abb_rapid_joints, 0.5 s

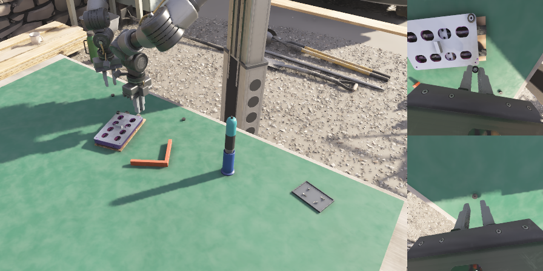R joints 66 9 -120 69 -51 -11 -117, 480 -128 68, 0 0 -100, 100 0 0, 24. L joints 60 15 -107 81 -60 -25 -89, 431 128 80, 0 1 -100, -89 -46 -1, 14. Torso joints 945. Base. Camera 740 1324 926, -34 -70 -63, -90 43 2
T_ROB_R: MoveAbsJ [66.0,9.2,-119.9,69.3,-50.5,-11.2,-117.4], vmax, fine, tool0;
T_ROB_R: g_MoveTo 23.9;
T_ROB_L: MoveAbsJ [60.1,15.2,-107.3,81.3,-60.3,-25.0,-88.7], vmax, fine, tool0;
T_ROB_L: g_MoveTo 14.2;
Set_torso [945.4];
Set_base [0.0,0.0,0.0];

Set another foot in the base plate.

T_ROB_L: MoveAbsJ [58.6,14.1,-108.0,77.6,-58.0,-24.5,-91.2], vmax, fine, tool0;
T_ROB_L: g_MoveTo 11.2;
Set_base [-0.1,0.0,0.0];
